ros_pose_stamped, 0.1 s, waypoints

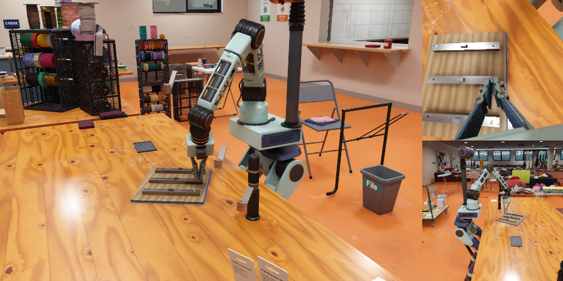R 383 186 54, -11 -39 -92, -97 26 0, 6. Base. Camera 881 1400 620, -39 -86 -31, -91 42 -2
pose: {position: {x: 0.3835, y: 0.1864, z: 0.0544}, orientation: {x: 0.595, y: -0.777, z: 0.125, w: 0.164}}
gripper: {position: 0.0060}
base: {forward: 0.0000, left: 0.0000, turn_left: 0.000}

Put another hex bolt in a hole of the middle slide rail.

pose: {position: {x: 0.3835, y: 0.1864, z: 0.0464}, orientation: {x: 0.595, y: -0.777, z: 0.125, w: 0.164}}
gripper: {position: 0.0065}
base: {forward: 0.0000, left: -0.0003, turn_left: 0.000}
